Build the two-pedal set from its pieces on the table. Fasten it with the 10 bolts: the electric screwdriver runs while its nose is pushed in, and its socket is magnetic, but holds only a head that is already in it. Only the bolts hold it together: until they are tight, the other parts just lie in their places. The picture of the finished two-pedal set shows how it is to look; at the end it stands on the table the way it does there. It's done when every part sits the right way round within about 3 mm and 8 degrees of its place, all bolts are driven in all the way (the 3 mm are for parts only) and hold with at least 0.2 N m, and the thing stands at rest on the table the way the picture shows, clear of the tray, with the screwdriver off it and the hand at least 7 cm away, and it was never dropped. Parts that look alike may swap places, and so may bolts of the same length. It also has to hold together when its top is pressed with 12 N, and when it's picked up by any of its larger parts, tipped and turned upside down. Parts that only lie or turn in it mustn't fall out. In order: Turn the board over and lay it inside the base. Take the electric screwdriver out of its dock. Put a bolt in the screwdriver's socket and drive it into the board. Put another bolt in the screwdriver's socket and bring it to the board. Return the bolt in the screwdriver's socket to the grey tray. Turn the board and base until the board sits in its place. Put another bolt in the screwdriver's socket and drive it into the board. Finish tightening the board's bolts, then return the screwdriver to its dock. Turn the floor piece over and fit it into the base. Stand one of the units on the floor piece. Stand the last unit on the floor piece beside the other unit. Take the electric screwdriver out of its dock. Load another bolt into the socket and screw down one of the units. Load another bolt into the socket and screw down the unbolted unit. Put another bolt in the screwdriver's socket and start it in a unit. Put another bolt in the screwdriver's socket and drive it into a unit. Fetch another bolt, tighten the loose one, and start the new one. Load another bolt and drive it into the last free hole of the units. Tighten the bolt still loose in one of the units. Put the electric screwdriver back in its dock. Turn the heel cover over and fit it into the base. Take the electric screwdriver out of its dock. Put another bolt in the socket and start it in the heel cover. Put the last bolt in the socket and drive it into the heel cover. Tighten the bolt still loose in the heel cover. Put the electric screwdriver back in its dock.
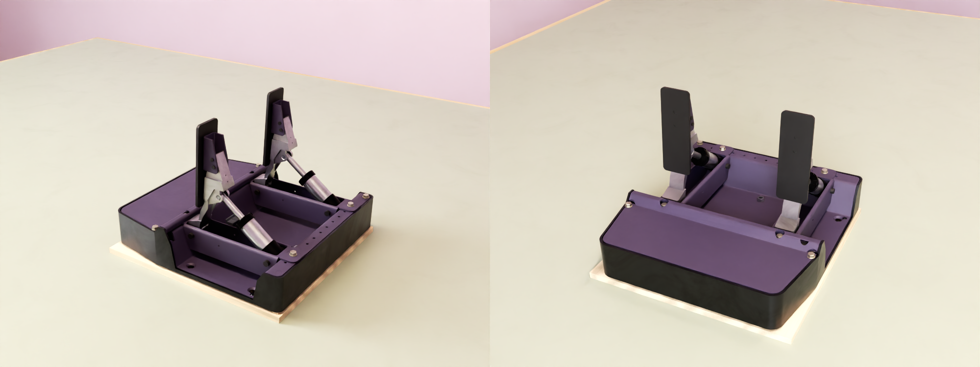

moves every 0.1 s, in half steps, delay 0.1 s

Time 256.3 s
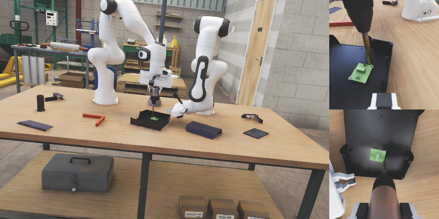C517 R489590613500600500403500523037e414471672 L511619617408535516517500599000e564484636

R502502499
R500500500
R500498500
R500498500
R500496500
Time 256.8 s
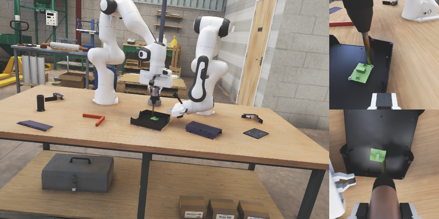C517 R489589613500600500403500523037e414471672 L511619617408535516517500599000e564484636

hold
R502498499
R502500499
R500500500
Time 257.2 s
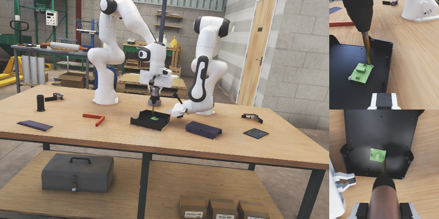C517 R489589613500600500403500523037e414471672 L511619617408535516517500599000e564484636

hold
R498502501
R500502500
hold
hold
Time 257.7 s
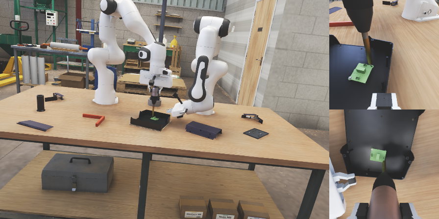C517 R489589613500600500403500523037e414471672 L511619617408535516517500599000e564484636

hold
hold
R500502500
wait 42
R500498500
R500496500
R500496500
hold
hold
R500498500
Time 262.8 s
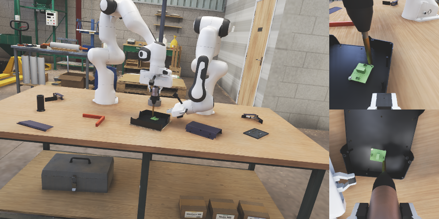C517 R489589613500600500403500523037e414471672 L511619617408535516517500599000e564484636

R500500500
R500502500
R500502500
R498502501
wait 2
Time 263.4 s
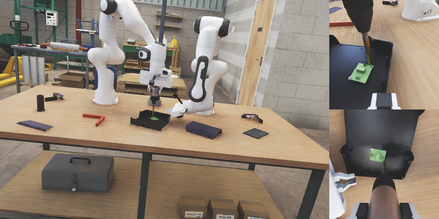C517 R489589613500600500403500523037e414471672 L511619617408535516517500599000e564484636

hold
R500504500
hold
hold
hold
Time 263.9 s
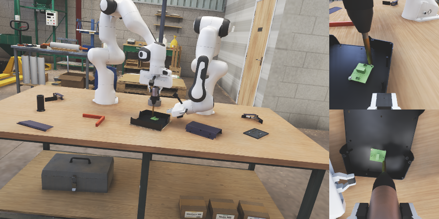C517 R489590613500600500403500523037e414471672 L511619617408535516517500599000e564484636

hold
hold
hold
hold
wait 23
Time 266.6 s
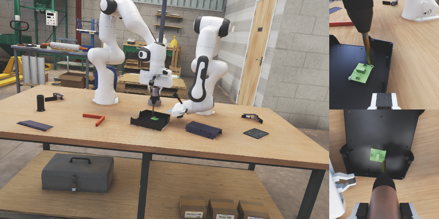C517 R489590613500600500403500523037e414471672 L511619617408535516517500599000e564484636

hold
hold
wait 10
R500502500
R501500502
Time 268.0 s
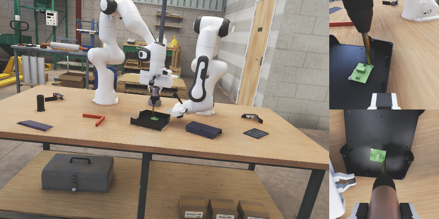C517 R489590613500600499403500523037e414471672 L511619617408535516517500599000e564484636

R501498502
R500496500
hold
R501496497
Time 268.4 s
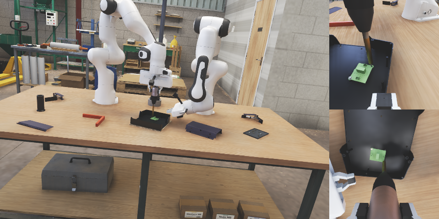C517 R489589613500600500403500523037e414471672 L511619617408535516517500599000e564484636

R501498497
R499500498
R500502500
R500502500
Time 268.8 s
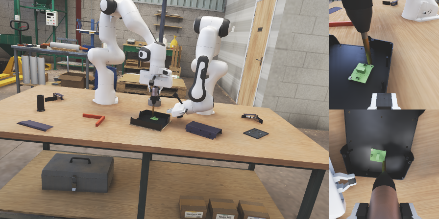C517 R490589613500600500403500523037e414471672 L511619617408535516517500599000e564484636

hold
hold
hold
R498504501
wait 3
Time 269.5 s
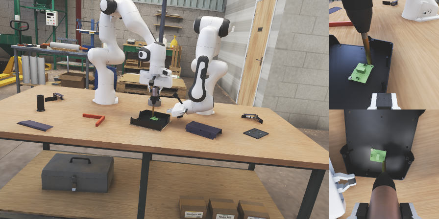C517 R489590613500600500403500523037e414471672 L511619617408535516517500599000e564484636

hold
hold
hold
hold
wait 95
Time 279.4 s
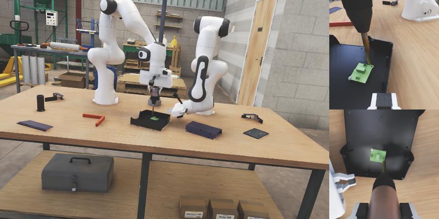C517 R489590613500600499403500523037e414471672 L511619617408535516517500599000e564484636

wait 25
R501502502
R500498500
R500492500
R502484499
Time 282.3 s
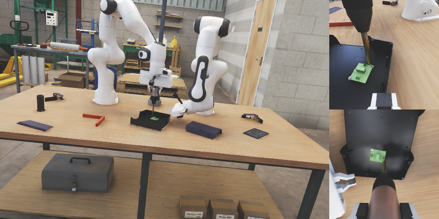C517 R489589613500600499403500523037e414471672 L511619617408535516517500599000e564484636

R504468499
R499458498 L498498501
R488452496 L495494498501500497500
R473452490 L490490495501502491500
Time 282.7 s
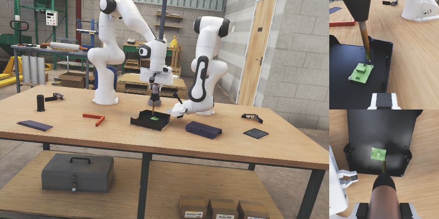C517 R489584613500600500403500523037e412470676 L511619617408535516517500599000e564484636

R453460480 L484486491501508478500
R433468472 L479482488501512468500
R418474465e465498527 L471482483499516456500
R412474461 L466486482500518445500
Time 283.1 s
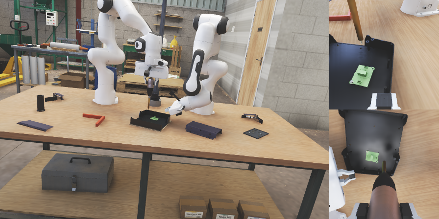C517 R480576609500600500403500523037e406469684 L508616616414547521521496598000e563480643

R408476462 L463490485498518439500
R407476465 L464494487498518439500
R406478467 L461498492498518439500
R405478465 L461500499495518438500
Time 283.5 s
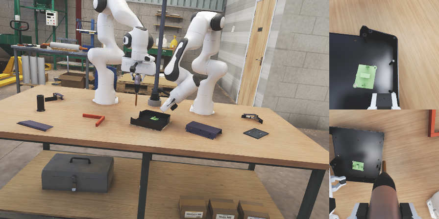C517 R461571601500600500403500523037e399469690 L501614612443576531530484594000e559477653

R407476465 L466506512495520438500
R407476465 L476514521497518442500
R407478465 L486518526497516448500
R409480464 L492518526496514457500
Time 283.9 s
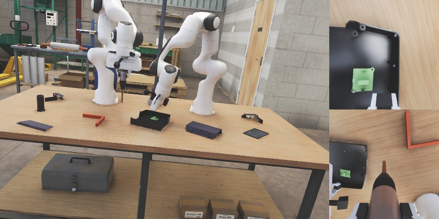C517 R441566593500600500403500523037e395469694 L494615614486593535532470590000e552478654

R408478460 L496516520496510472500
R406474461 L500514513499506484500
R406474461 L502506506499502492500
R406472461
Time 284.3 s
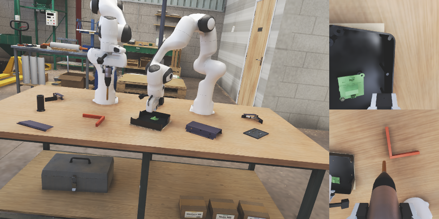C517 R421562585500600500403500523037e393470695 L493618618511593534531465588000e546481653

R407474463
R411474463
R421478468
R431482471
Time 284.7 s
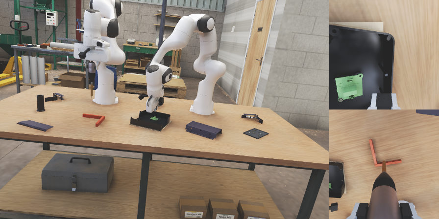C517 R401557577500600500403500523037e393469692 L493618619512593534531464588000e545481654

R450488479
R468494488
R487494492
hold
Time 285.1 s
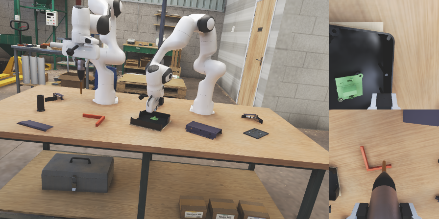C517 R390554573500600500403500523037e393469688 L493618619512593534531464588000e545481654

hold
hold
R500498500
hold
hold
